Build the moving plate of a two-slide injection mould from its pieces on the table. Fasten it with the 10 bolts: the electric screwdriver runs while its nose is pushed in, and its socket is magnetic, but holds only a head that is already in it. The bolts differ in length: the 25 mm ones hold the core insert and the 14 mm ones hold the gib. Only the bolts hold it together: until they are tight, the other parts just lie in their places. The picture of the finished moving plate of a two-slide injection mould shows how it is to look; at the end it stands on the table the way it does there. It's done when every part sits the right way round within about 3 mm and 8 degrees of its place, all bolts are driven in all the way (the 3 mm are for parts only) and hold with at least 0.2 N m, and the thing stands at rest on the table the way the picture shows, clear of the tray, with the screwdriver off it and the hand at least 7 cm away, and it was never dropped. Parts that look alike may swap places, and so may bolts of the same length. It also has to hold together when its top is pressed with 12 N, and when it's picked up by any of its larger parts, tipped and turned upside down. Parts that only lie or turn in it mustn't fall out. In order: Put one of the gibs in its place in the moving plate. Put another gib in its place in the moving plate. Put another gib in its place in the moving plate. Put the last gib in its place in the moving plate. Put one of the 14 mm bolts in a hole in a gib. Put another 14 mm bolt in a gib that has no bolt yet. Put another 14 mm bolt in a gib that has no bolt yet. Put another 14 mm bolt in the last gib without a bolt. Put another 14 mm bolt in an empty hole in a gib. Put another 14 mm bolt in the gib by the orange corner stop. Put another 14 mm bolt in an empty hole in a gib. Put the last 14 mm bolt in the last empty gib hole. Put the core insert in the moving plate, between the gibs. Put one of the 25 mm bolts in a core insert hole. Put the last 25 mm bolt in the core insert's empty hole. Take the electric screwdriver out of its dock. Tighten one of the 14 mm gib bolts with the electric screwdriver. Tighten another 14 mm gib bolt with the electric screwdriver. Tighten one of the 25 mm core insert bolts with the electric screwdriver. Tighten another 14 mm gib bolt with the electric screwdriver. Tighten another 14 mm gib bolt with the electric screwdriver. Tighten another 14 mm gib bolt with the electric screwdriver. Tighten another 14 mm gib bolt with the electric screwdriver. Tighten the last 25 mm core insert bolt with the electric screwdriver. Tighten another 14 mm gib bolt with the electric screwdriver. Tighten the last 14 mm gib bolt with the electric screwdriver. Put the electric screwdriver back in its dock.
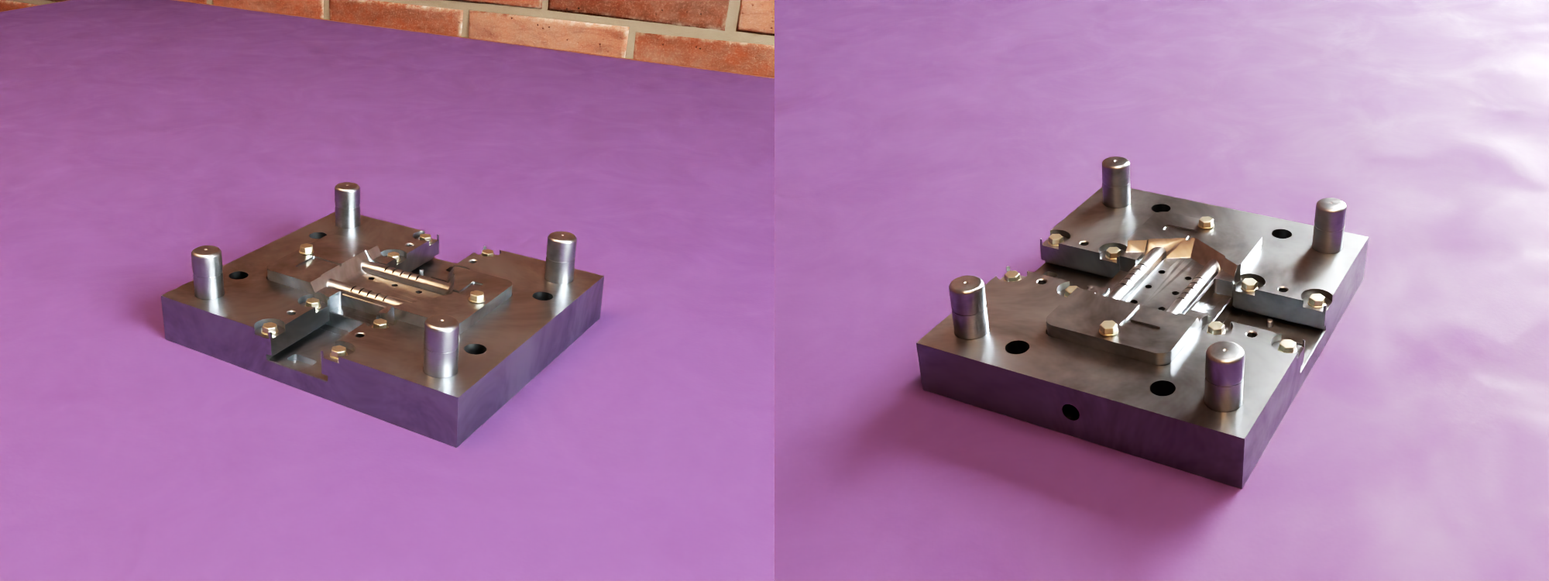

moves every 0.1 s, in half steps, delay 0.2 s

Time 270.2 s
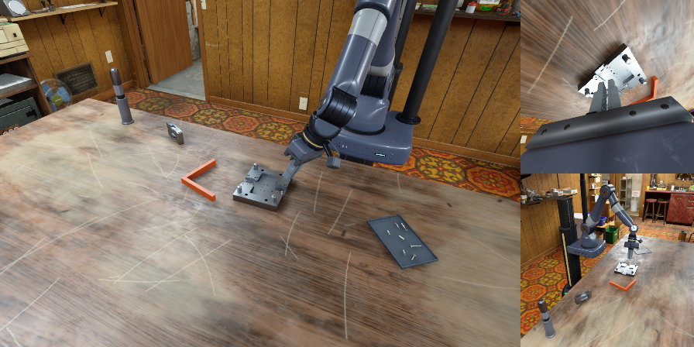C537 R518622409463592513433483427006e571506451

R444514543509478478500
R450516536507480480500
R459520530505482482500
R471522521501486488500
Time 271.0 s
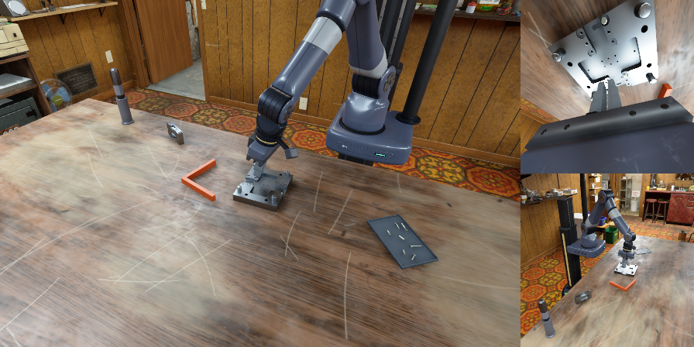C537 R500630421484597516452506413006e553513454

hold
R502500502
hold
hold
hold
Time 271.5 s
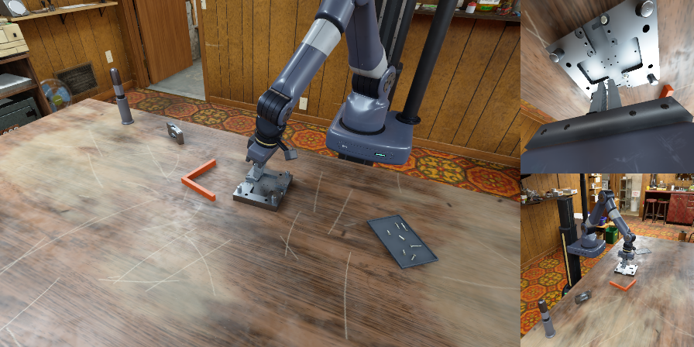C537 R500631422484597516452506413006e552513454

hold
hold
hold
hold
hold
R500498500500498500500
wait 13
R500500502
R500502502
R500504502502500500500
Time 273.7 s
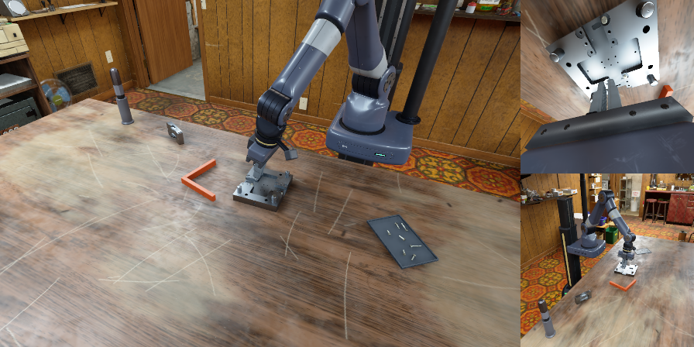C537 R500631421484597516452506412006e552513454

R502504502
R502504502
R502504502
hold
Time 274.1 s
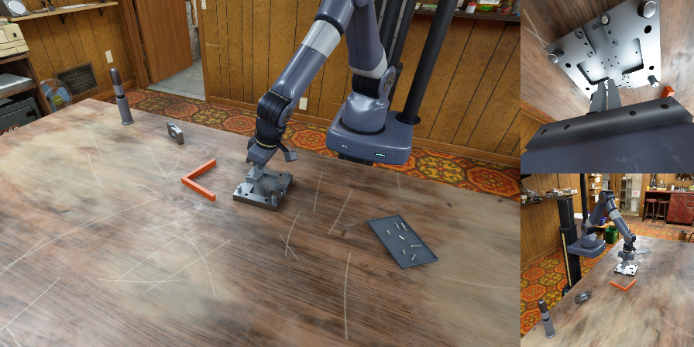C537 R500631422484597517453507412006e552514453

R500502502
R500500504500502502500
R498500504504502506500
R500500502511500512500
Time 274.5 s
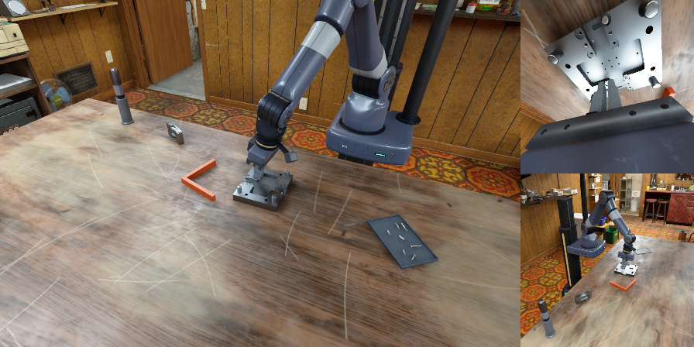C537 R500632422483597517452507412006e552514453

R500502502517500517500
R502504500519500519500
R504506500521500521500
R504506500521500519500
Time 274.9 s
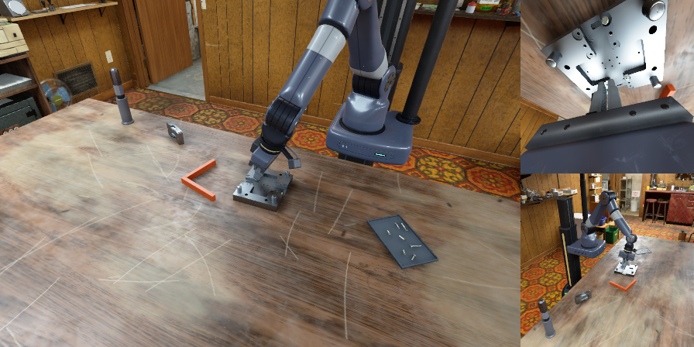C537 R500632422474593526451510413006e553515450

R504508498521500519500
R502508498515500515500
hold
hold
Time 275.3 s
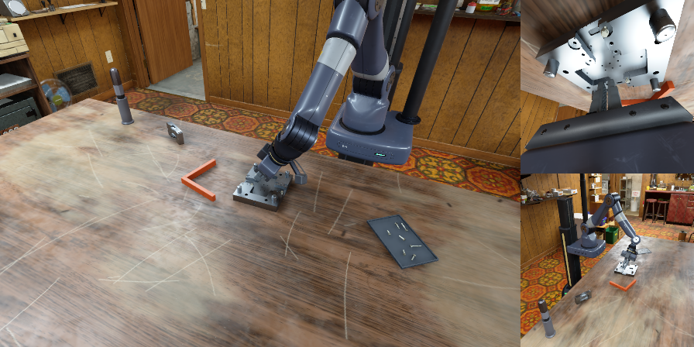C537 R500633422459582540449516416006e556519443

R500498502500500500500
hold
hold
hold
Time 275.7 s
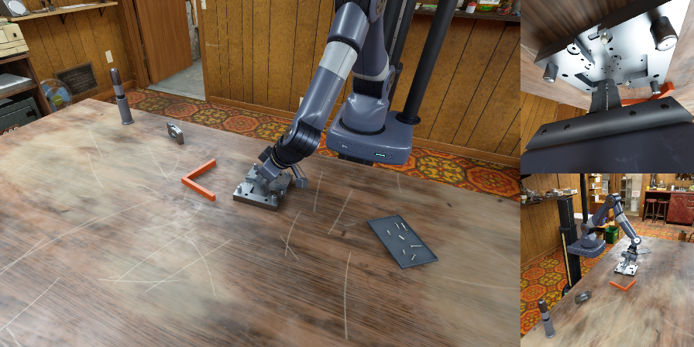C537 R501633421458581541449516416006e556520441

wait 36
R500500502500500500514
R500500502500500500507
hold
hold
hold
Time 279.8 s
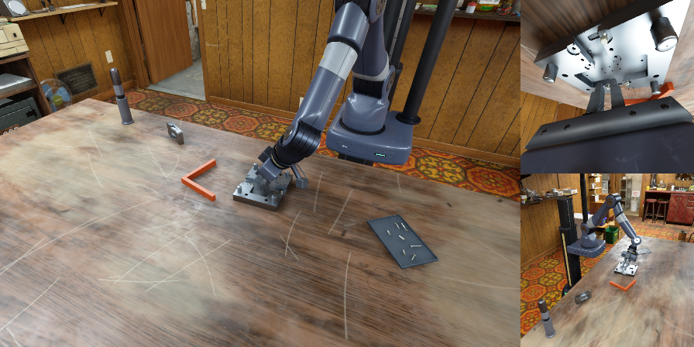C537 R500634421458581541449516416017e556520441

hold
R500496500
R502492500
R504484500500498500500
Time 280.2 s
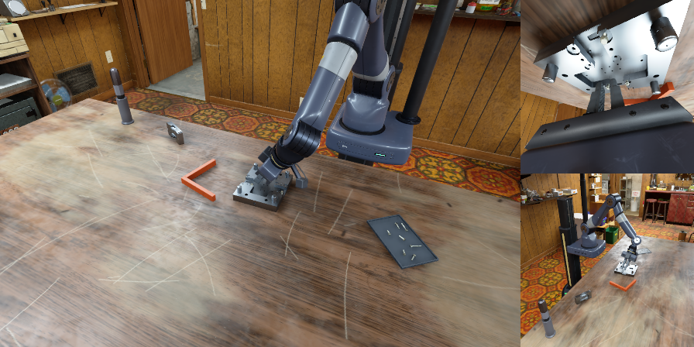C537 R500634421458581541449516416013e556520441

R508476496500496496500
R518468489502492492500
R531466481503486486500
R543470470503480482500
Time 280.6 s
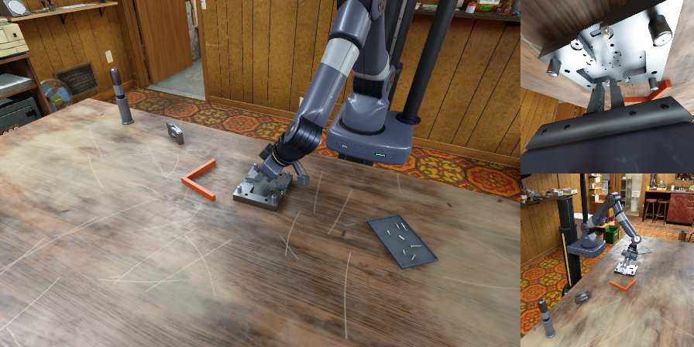C537 R501631421459582540450517415013e557518442

R550476464503476478500
R556482459505474476500
R556486459505474474500
R556490457505474474500
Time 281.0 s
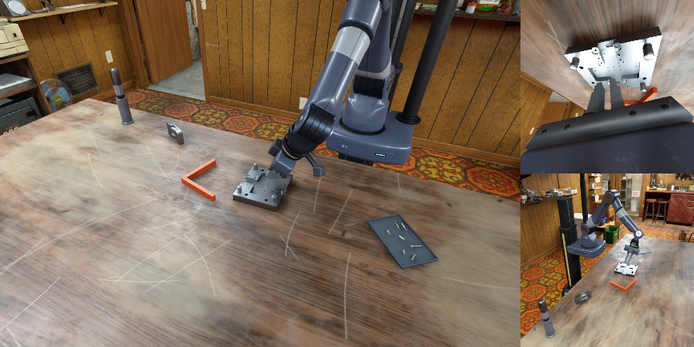C537 R510624414464586537466524409013e563514444

R556490459505472474500
R558490457503472474500
R560490457503474474500
R560492459505474474500
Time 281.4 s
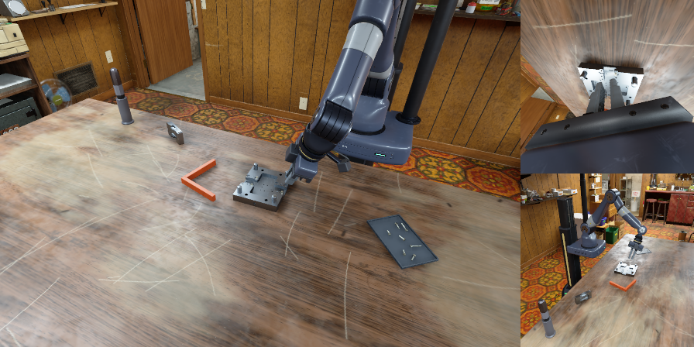C537 R523622405474590534490533406013e567513442

R558496459505474474500
R556500459505474474500
R558500459505472472500
R558498459505472472500
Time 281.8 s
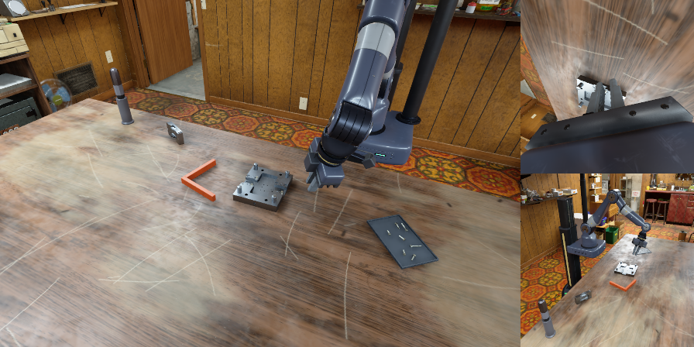C537 R536620396485593533516536408013e571515439

R556498459503474474500
R556502457503474474500
R556506459505474474500
R556510459505474474500
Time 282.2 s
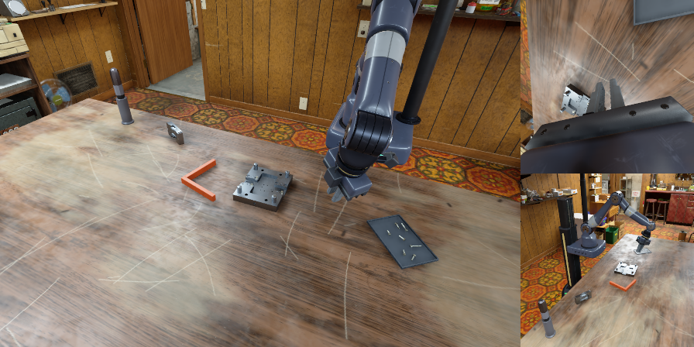C537 R548620387497594535542533415013e573519433

R554510457505472474500
R554510457503472474500
R558512457503474474500
R558516459505474474500
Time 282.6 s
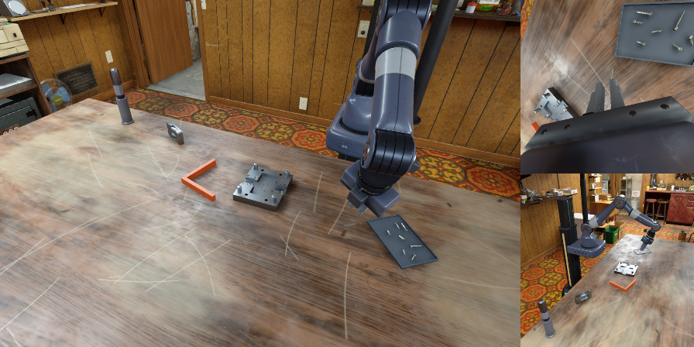C537 R561622377507592540564526428013e576527425

R558518459505474474500
R556520461503474474500
R552524464503476476500
R546528466503480480500
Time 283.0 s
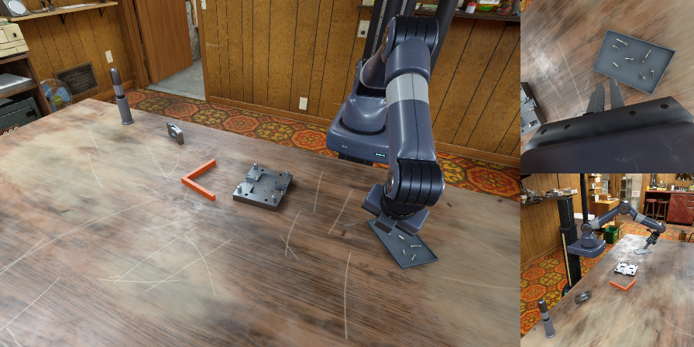C537 R574626368516588546581514444013e579539416

R535528474503484484500
R521522487502490490500
R510516496
R502510500
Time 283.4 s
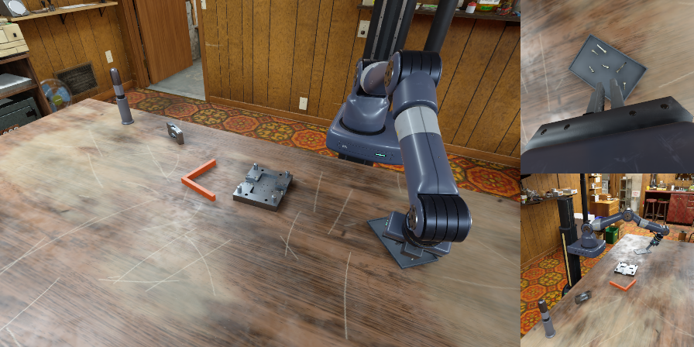C537 R584632360522583551591502458013e582553409

hold
hold
hold
hold
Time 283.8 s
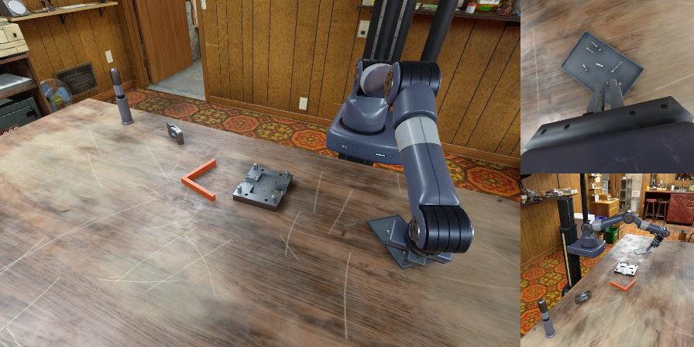C537 R585634359522583552591501459013e583557408

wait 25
R500502502
R500506502
R500508502
R500508504498500498500
R500506504
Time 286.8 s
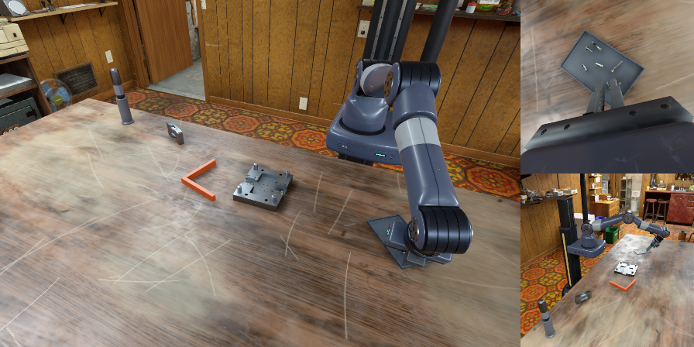C537 R585635359523583552591501459013e583557408

hold
hold
R498498500500500500487
hold
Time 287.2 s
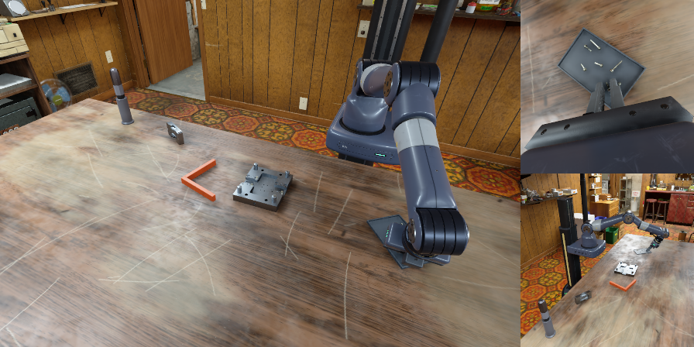C537 R585637360523583551591500459013e582557408

R500498502
hold
hold
hold
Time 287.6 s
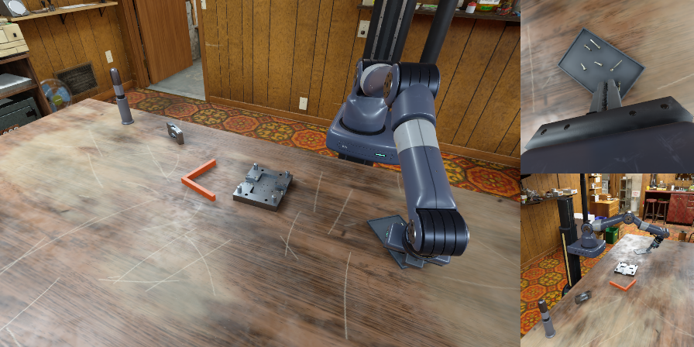C537 R585637359523583551591500459006e582557408

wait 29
R498492502
R498486502
R494478506498504504500
R487470513498508506500
R477466519496514510500
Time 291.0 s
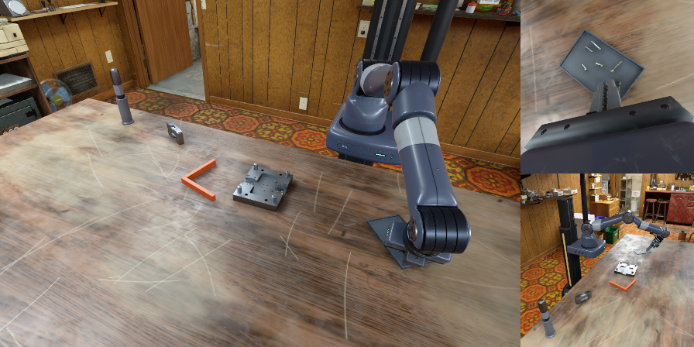C537 R585635359523583551591500459006e582557408

R471468525495520514500
R463472532493526518500
R458476536493528520500
R458480540493528520500
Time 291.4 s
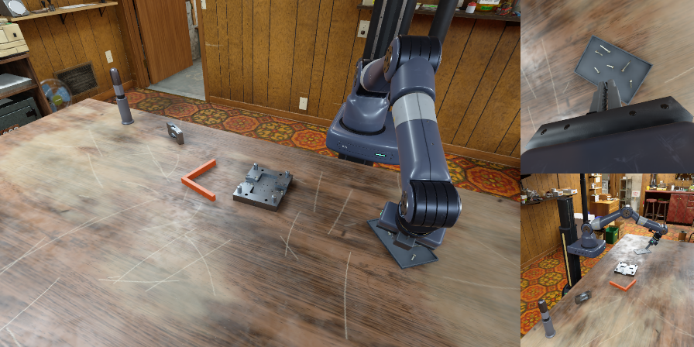C537 R580628364521587545585506448006e581545413

R458482540491528520500
R460482538491528520500
R460484538493528520500
R460486536493528520500
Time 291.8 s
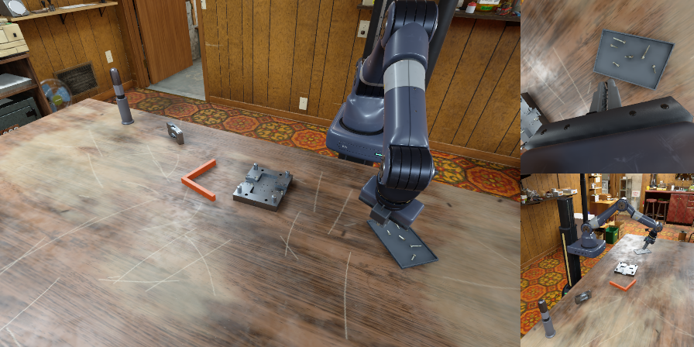C537 R570624372517592535570514430006e578530422

R458488534493530520500
R458490536493530520500
R458492538493528520500
R458492538493528522500
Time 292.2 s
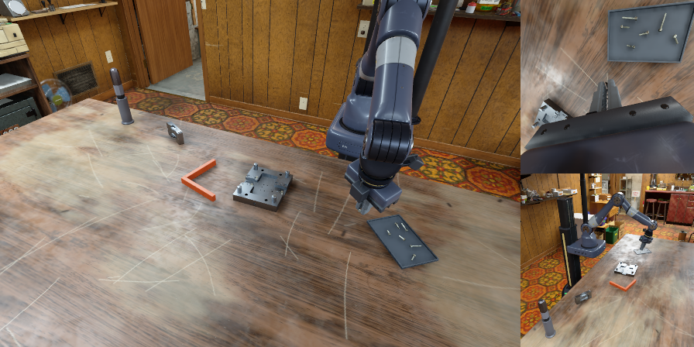C537 R561622379509596527550519415006e576521431

R458494538493528522500
R458496538491528520500
R460496536491528520500
R462498538493528520500
